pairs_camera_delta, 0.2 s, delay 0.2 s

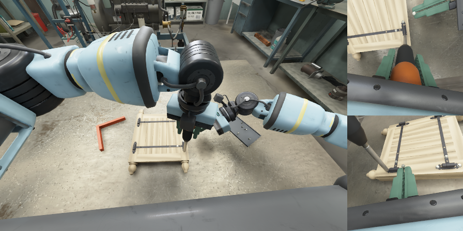R 83 58 494, -85 48 23, -23 -72 65, 2. L 43 50 376, 0 62 78, 94 26 -20, 37. Base. Head -5 52. Camera 1264, 0 -62 -79

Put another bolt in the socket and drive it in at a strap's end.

R: position x=-51 y=+23 z=+9 rotation rx=+3.0 ry=-3.3 rz=+0.7 grip=-1 | L: position x=-1 y=+5 z=+8 rotation rx=+0.1 ry=-0.1 rz=+0.1 grip=-37 | base forward=+0 left=+0 turn_left=+0.0
